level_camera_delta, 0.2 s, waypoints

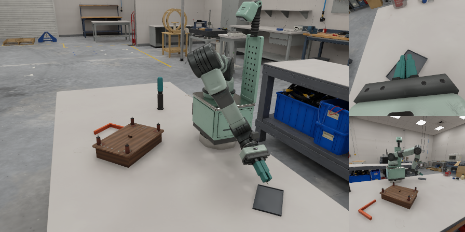R 334 572 832, 28 49 -82, -95 1 -31, 6. Camera 659, 0 37 93, 100 -1 0

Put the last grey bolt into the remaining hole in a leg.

R429443502515536502494
